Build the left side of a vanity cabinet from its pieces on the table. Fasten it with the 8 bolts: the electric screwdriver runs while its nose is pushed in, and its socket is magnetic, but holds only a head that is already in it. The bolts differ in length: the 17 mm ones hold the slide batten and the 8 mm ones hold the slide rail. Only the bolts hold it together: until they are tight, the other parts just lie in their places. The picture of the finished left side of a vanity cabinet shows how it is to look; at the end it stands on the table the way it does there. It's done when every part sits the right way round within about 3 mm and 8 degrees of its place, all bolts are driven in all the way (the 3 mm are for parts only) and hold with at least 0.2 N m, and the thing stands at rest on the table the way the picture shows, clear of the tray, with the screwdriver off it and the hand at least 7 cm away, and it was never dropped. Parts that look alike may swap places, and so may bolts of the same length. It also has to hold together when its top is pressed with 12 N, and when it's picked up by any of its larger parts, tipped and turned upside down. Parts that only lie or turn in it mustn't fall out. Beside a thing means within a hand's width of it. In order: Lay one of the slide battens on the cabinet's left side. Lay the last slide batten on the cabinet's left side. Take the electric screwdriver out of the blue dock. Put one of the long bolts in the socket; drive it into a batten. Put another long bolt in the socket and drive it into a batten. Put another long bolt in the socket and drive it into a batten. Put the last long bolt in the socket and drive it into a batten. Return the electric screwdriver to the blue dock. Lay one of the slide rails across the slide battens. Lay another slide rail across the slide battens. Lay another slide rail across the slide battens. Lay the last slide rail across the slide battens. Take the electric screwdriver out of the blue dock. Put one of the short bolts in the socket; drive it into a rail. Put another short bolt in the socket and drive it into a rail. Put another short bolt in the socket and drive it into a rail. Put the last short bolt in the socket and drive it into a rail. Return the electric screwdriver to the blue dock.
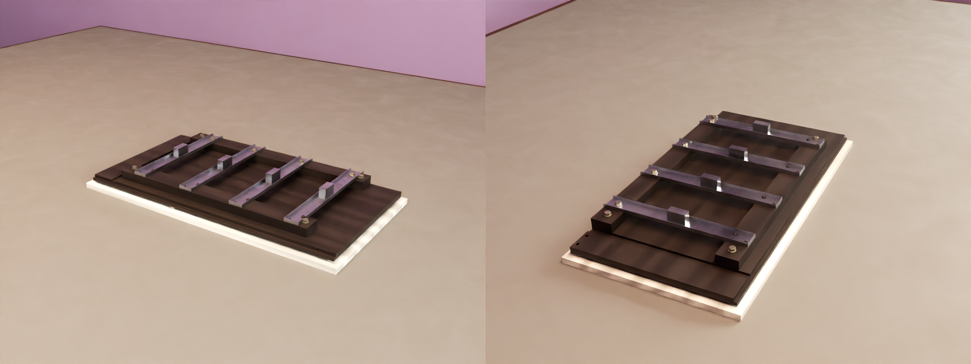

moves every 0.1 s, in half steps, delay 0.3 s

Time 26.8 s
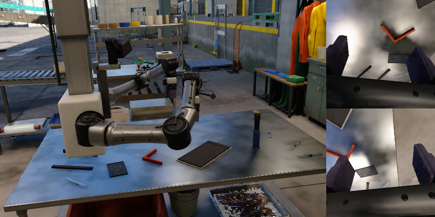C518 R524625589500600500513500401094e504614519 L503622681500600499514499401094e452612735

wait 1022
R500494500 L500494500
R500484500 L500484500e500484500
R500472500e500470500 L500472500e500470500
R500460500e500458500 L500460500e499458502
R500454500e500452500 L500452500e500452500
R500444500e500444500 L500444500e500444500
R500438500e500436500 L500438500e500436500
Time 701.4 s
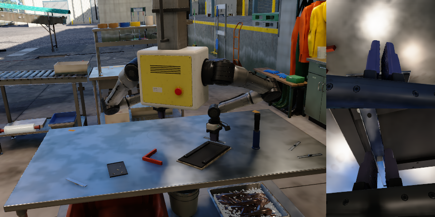C518 R564691669500600500434500425015e634610646 L486670720500600500584500555008e408638699

R498532499499498502500
R498526499
R501518498
R503512499
R500508500
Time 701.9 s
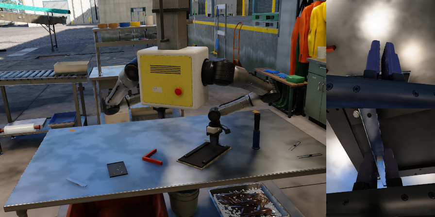C518 R563697669499600499435499424015e632613646 L486670720500600500584500555008e408638699

R500506500
hold
R500504500
hold
hold
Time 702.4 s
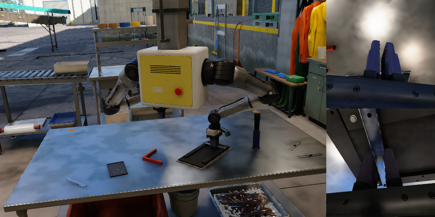C518 R564700669499600499435499424015e632615646 L486670720500600500584500555008e408637699

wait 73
R500504500500500500521
hold
hold
hold
hold
hold
hold
hold
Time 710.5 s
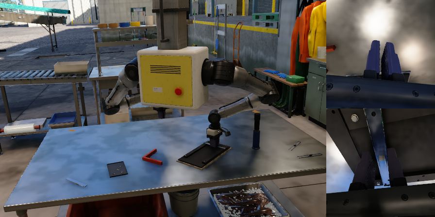C518 R564700669499600499435499424028e632615646 L486670720500600500584500555008e408638699

R500498500
R500494500
R500484500
R500472500
R500462500
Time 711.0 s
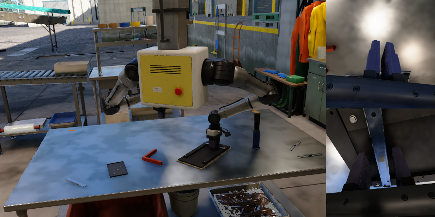C518 R563701669499600499435499424036e631615646 L486670720500600500584500555008e408638699

R500452500
R500452500
R500464500
R500480500
hold
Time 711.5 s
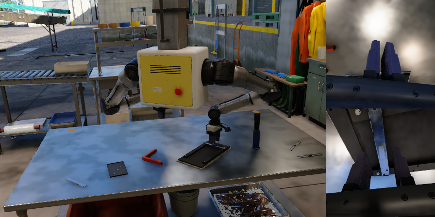C518 R564692669499600499435499424036e634610646 L486670720500600500584500555008e408637699

hold
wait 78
R500502500500500500503
R500506500
R500512500500502500500
R498522499
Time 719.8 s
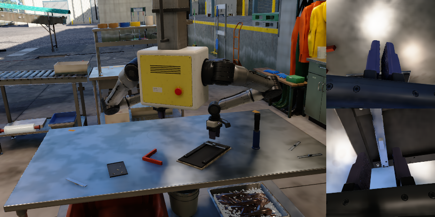C518 R564687669499600499435499424036e635607646 L486670720500600500584500555008e408638699

R499532497500504500495
R501536498501504498500
R501536498
R498530499500502500500
R500524500
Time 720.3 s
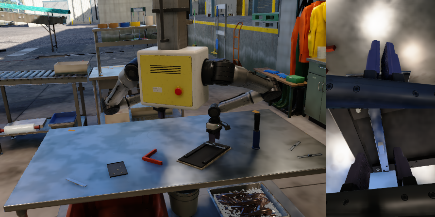C518 R563692669499600499433499425039e634610646 L486670720500600500584500555008e408638699

R500520500500502500500
R500516500
R500508500
R500504500
R500502500502500501466
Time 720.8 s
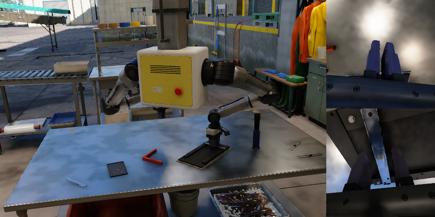C518 R563700668500600499432499427034e632615646 L486670720500600500584500555008e408638699

hold
R500500500500500500500
hold
hold
hold
